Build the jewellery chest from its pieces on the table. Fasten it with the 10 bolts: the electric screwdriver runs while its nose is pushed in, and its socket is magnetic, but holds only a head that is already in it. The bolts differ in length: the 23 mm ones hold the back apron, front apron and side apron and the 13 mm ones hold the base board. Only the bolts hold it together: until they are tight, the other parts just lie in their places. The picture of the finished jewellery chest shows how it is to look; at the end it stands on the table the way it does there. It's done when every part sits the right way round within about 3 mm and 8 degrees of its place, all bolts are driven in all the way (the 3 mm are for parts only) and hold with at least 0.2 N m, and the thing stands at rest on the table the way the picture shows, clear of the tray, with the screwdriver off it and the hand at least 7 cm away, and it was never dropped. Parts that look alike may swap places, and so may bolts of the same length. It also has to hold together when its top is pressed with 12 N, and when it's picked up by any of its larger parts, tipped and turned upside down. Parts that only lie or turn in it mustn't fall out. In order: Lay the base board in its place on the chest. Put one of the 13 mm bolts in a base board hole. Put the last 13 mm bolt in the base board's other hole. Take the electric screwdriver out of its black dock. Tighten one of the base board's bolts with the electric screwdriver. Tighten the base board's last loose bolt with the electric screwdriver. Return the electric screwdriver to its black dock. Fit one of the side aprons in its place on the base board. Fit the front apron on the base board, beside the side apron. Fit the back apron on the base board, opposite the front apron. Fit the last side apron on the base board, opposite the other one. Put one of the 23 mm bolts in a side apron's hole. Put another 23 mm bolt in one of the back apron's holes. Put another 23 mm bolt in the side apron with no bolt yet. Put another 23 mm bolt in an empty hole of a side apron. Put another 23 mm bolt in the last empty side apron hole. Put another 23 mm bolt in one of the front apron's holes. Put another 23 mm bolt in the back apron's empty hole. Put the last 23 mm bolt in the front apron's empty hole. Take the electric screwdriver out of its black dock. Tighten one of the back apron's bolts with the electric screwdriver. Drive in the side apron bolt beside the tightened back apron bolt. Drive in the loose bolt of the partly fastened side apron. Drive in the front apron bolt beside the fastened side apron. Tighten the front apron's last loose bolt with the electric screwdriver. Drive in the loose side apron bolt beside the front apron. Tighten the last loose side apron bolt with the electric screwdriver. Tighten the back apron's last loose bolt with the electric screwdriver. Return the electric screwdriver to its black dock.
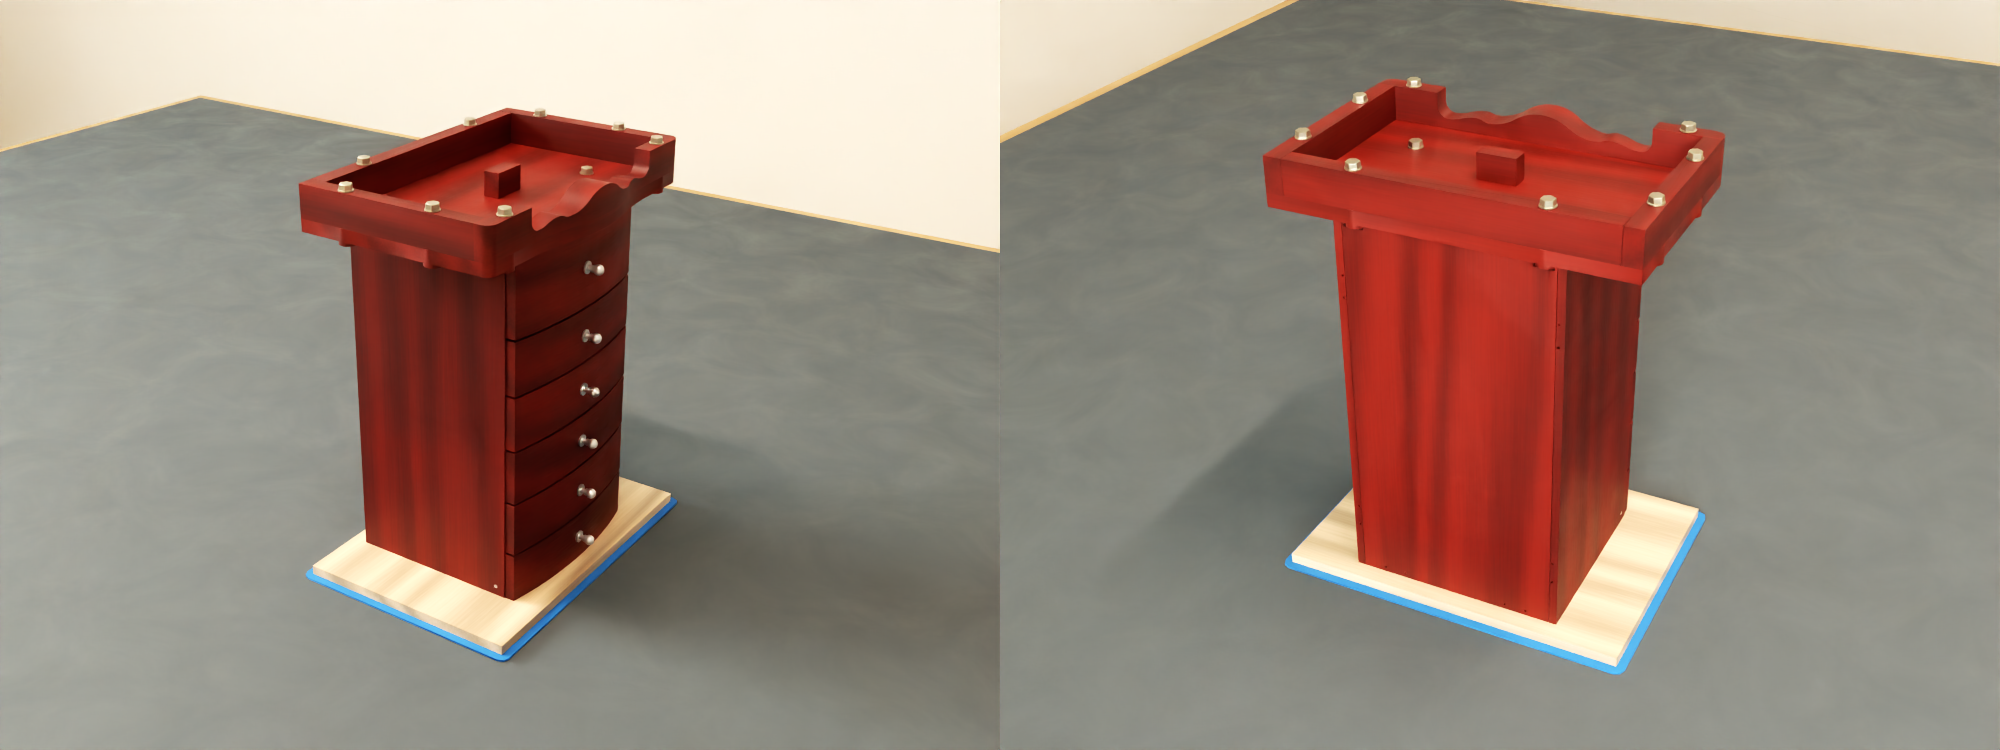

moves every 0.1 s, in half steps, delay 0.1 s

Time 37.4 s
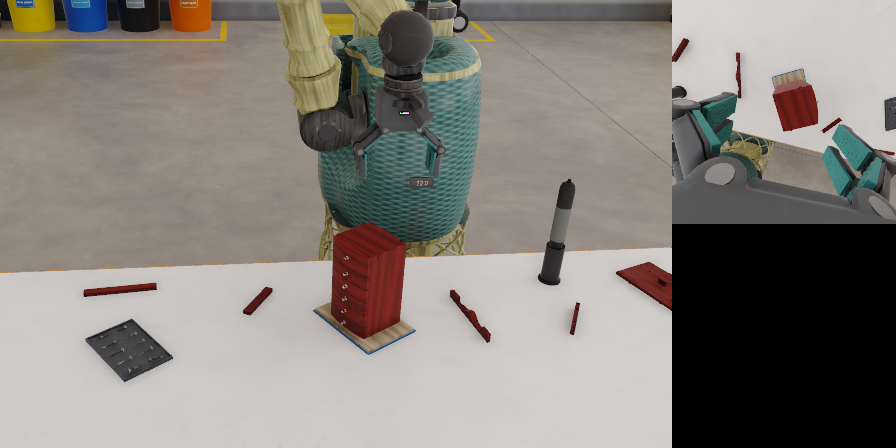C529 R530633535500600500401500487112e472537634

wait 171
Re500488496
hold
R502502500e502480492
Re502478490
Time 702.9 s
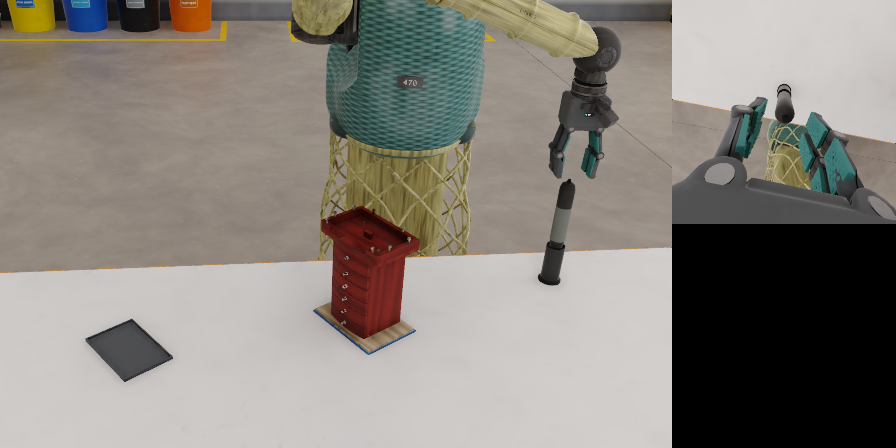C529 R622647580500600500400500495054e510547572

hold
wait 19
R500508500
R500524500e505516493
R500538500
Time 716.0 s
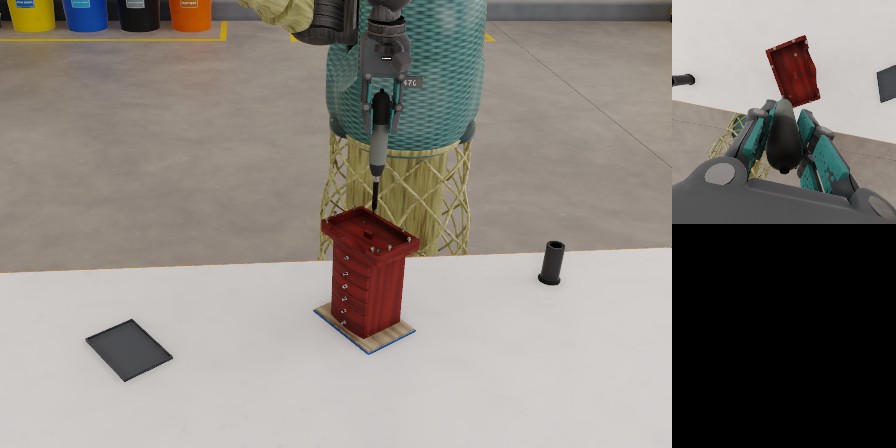C529 R523615552499600500400499495030e414546601

R499500504
R500500502
R502500500
hold
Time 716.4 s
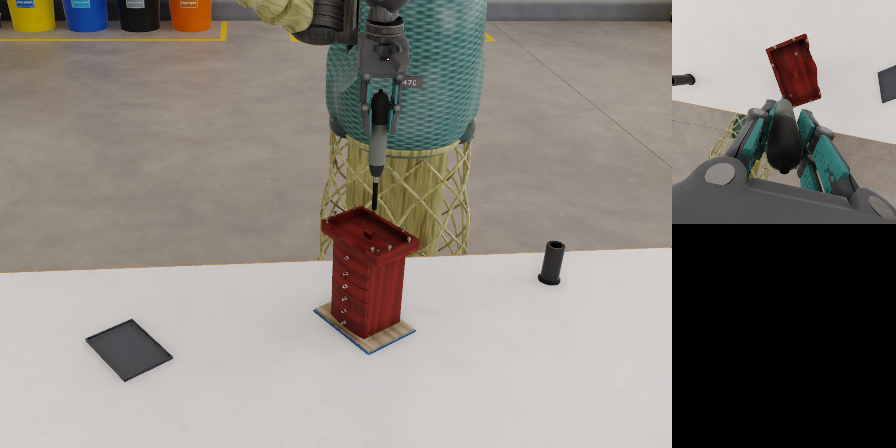C529 R523616553500600499400500495030e413546602

R500500502
hold
hold
hold
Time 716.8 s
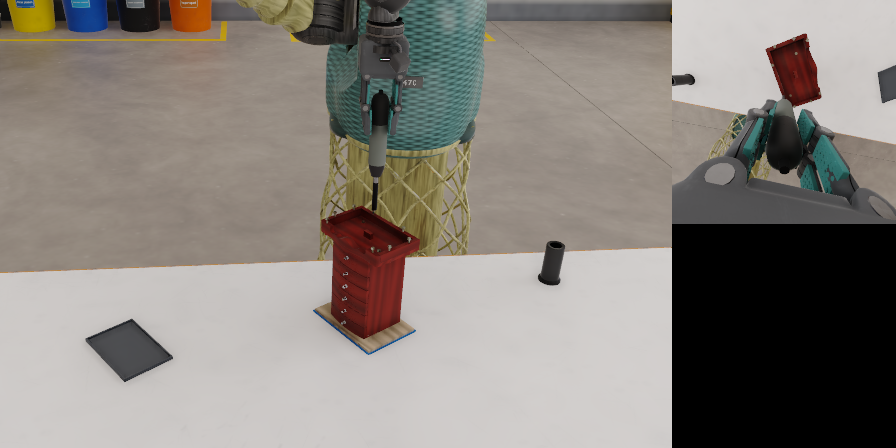C529 R523616553500600499400500495030e413546602

hold
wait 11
R502498500
R500496500
R500494500
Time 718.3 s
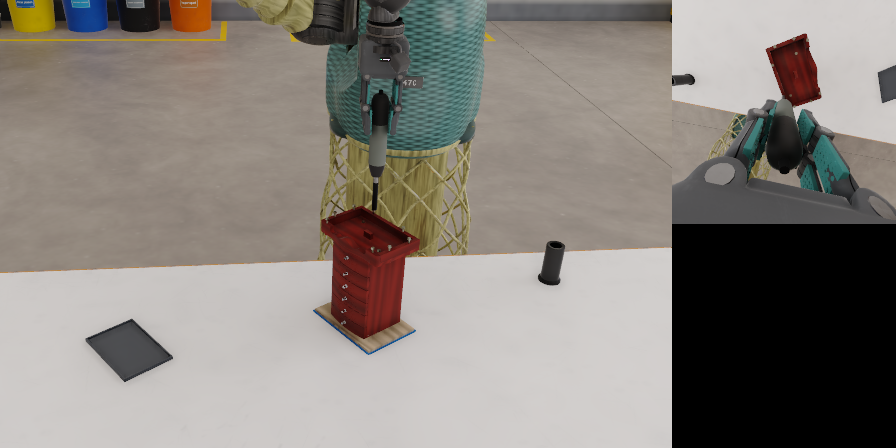C529 R523616553500600499400500495030e413546602

hold
hold
R502498500
R502500500
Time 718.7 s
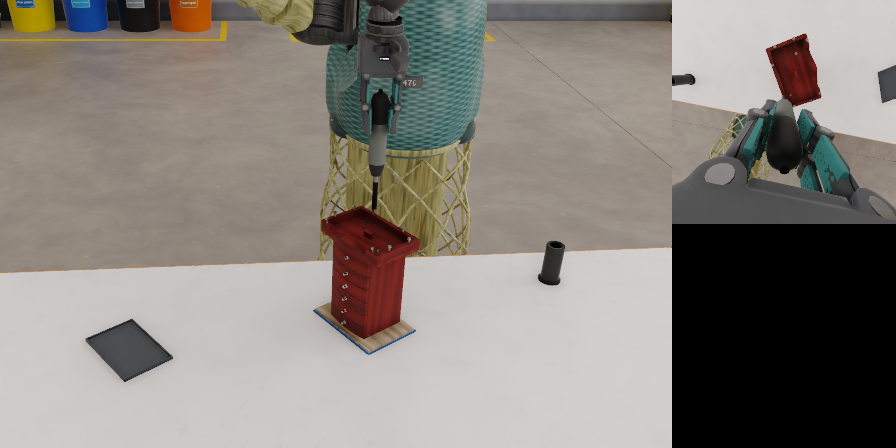C529 R523616553500600499400500495030e413546602

hold
R500500502
R500500502
hold
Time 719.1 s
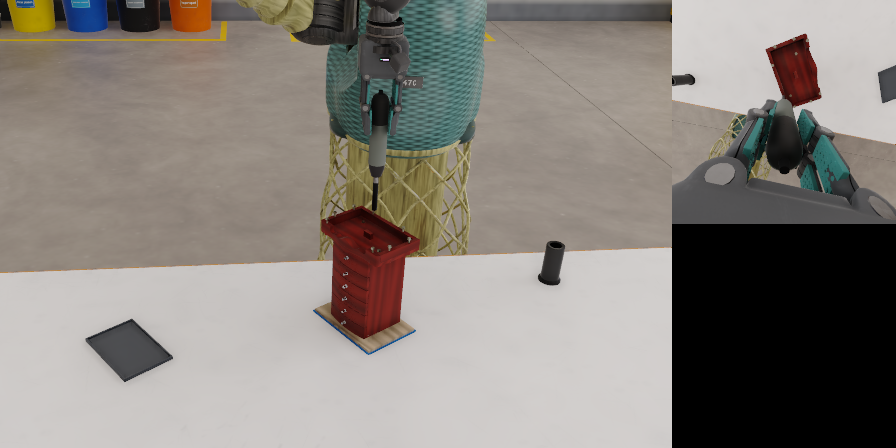C529 R523616553500600499400500495030e413546602

hold
hold
hold
hold
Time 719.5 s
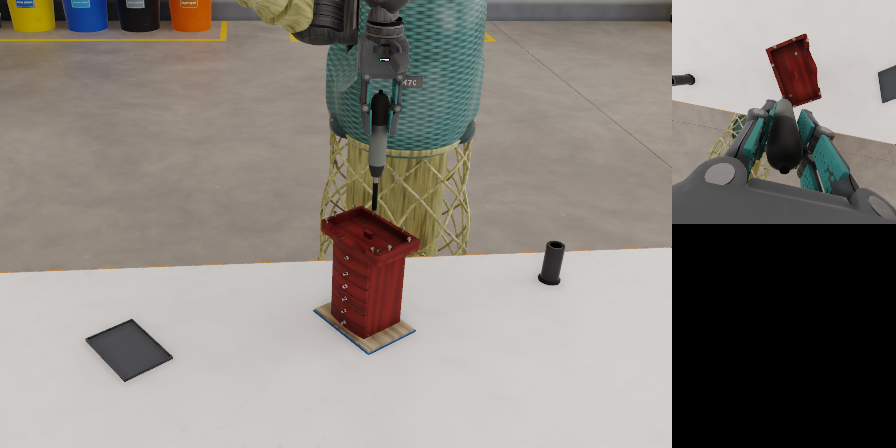C529 R523616553500600499400500495030e413546602

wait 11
R502498500
R502496500
hold
hold
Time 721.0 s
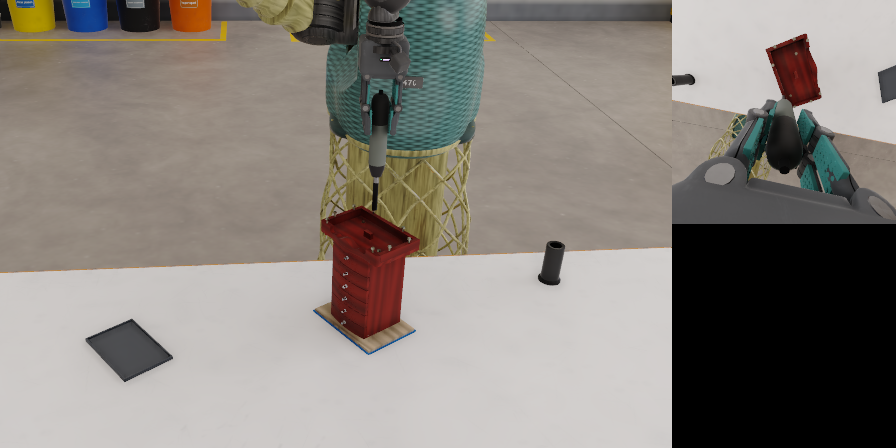C529 R523616553500600499400500495030e413546602

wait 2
R500498500
hold
R500500502
hold
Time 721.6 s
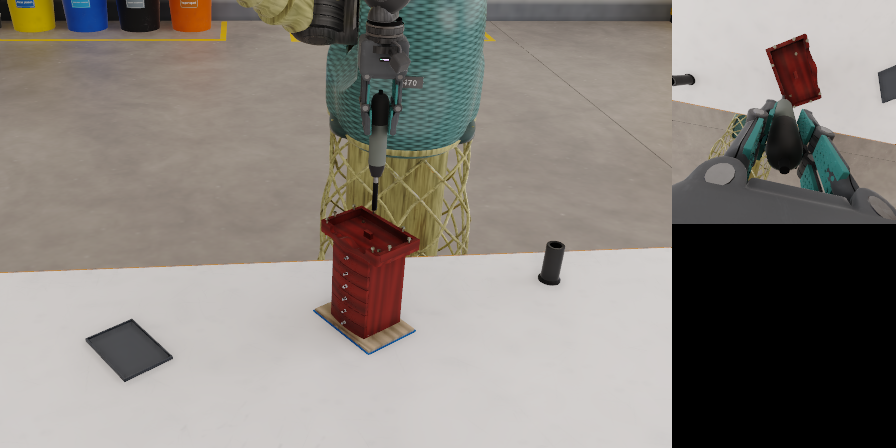C529 R523616553500600499400500495030e413546602

hold
hold
hold
hold
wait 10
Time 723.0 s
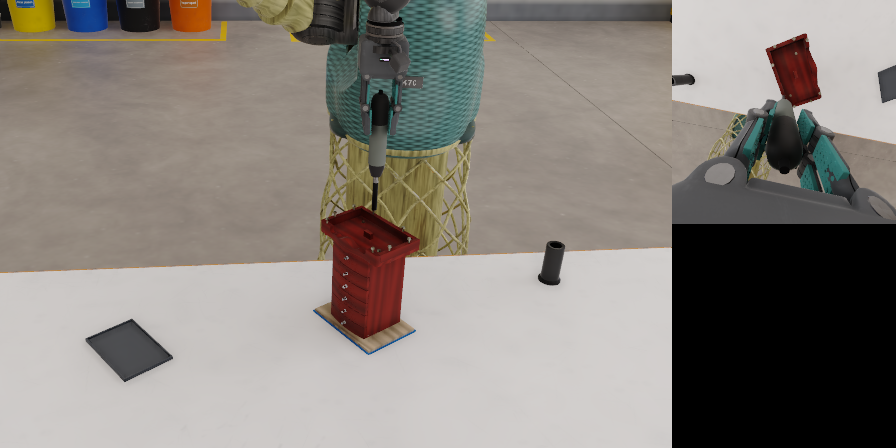C529 R523616553500600499400500495030e413546602

hold
R500496500
hold
R502494500
hold
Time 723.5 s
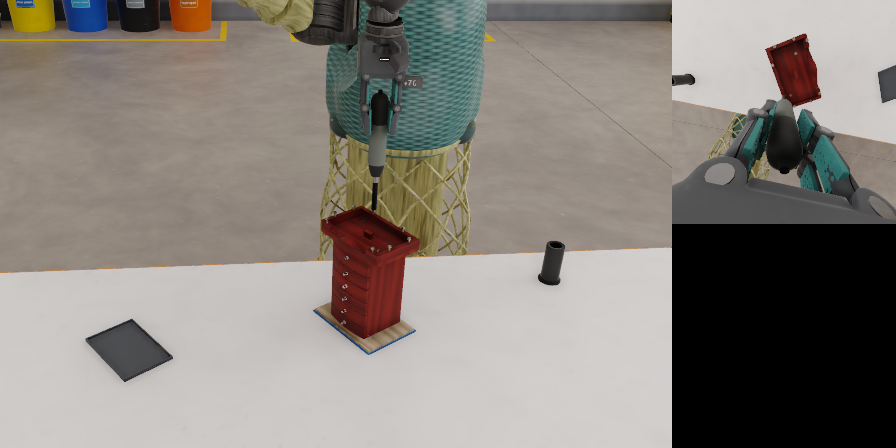C529 R522616553500600499400500495030e413546602

R502498502
hold
R500500500
hold
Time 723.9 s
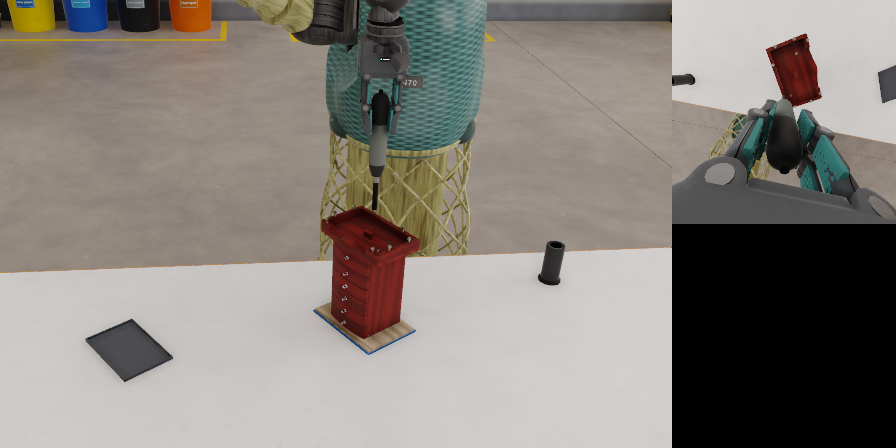C529 R523616553500600499400500495030e413546602

hold
R502500500
hold
hold
hold
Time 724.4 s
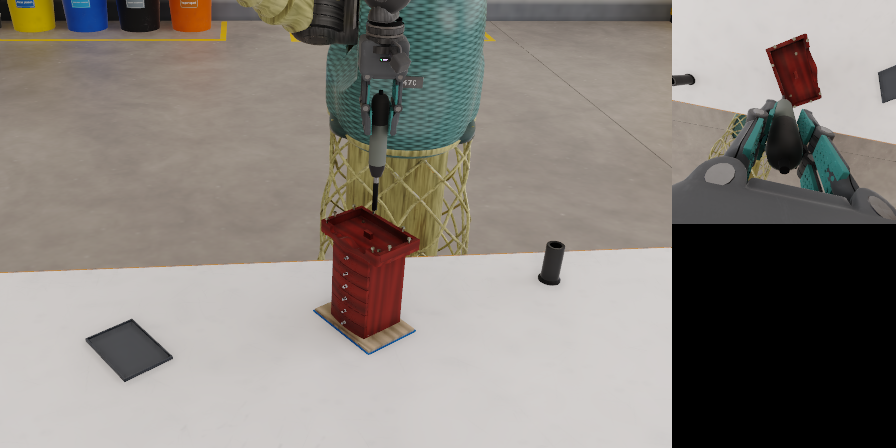C529 R523616553500600499400500495030e413546602

R500500502
hold
hold
hold
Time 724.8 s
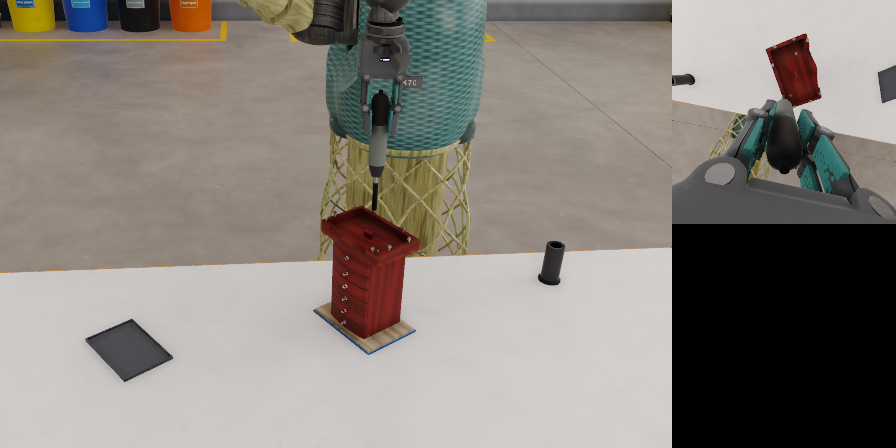C529 R523616553500600499400500495030e413546602

hold
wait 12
R502494500e500506498
R502486500
R500482500
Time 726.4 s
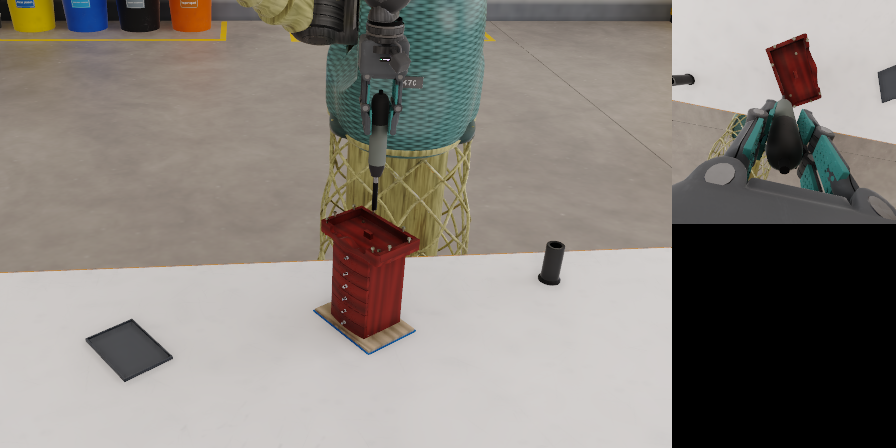C529 R523616553500600499400500495030e413546602

R500480502
R502480502
R502482500
hold
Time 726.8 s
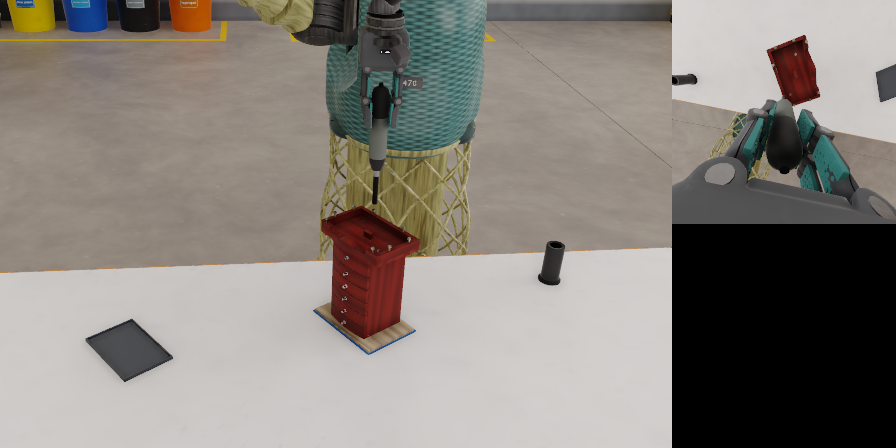C529 R523613553500600499400500495030e413545603

hold
hold
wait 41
R502500500
R501506496
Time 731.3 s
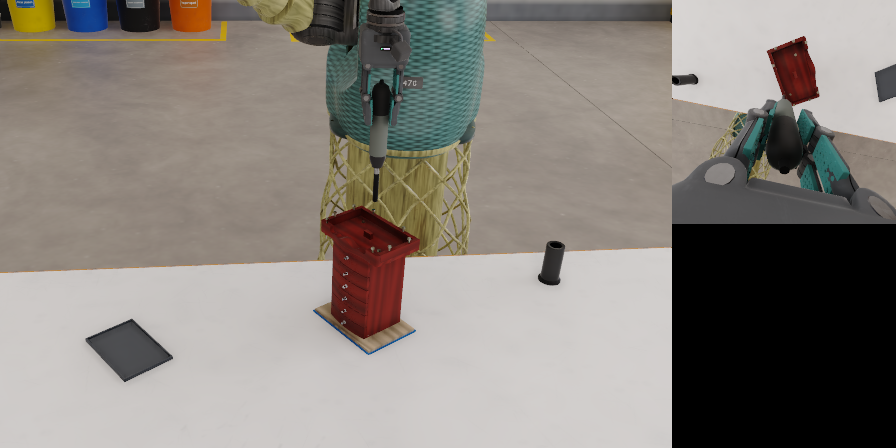C529 R523612553500600499400500495030e413544603

R501510494
R501510494
R502506498
hold
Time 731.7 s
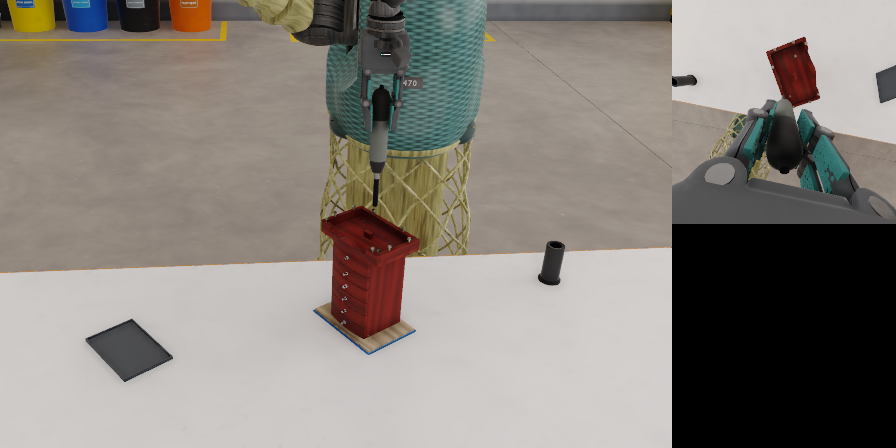C529 R523614552500600499400500495030e414545602

hold
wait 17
R500498500
R499502504
R499504506e496508499
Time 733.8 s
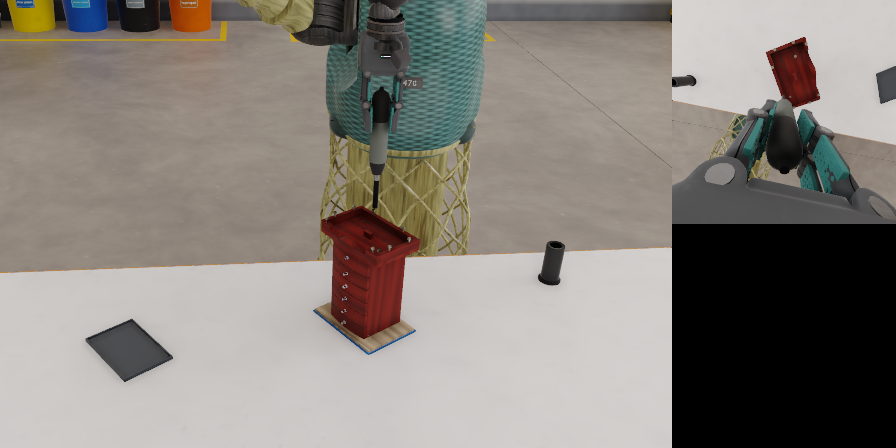C529 R523615552500600499400500495030e414545602

R499504508
R499502506
R499500504
R500500502
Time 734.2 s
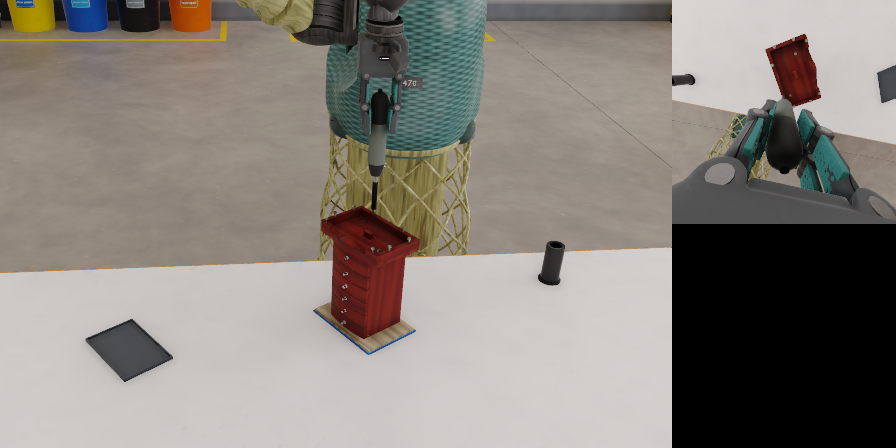C529 R522616553500600499400500495030e413546602

hold
hold
R500500502
hold
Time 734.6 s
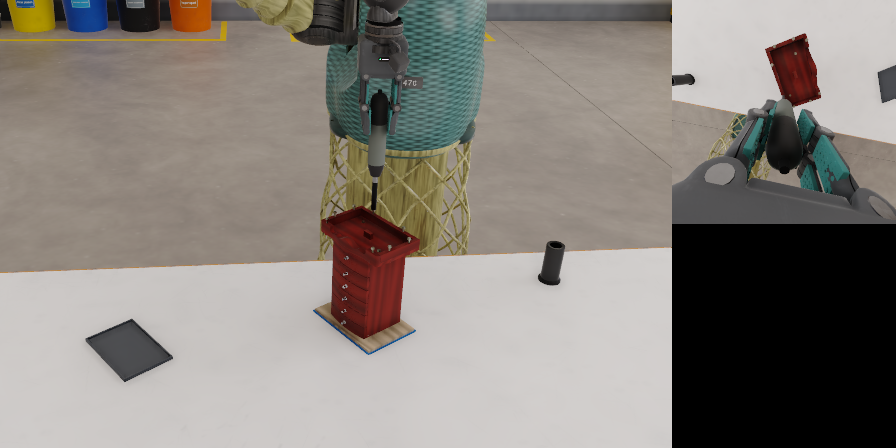C529 R522616553500600499400500495030e413546602

hold
hold
hold
hold
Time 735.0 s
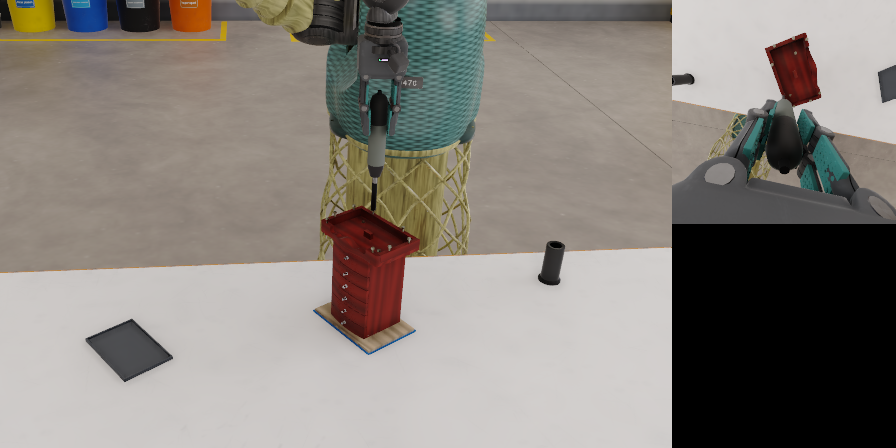C529 R522616553500600499400500495030e412547602

hold
hold
R502498500
hold
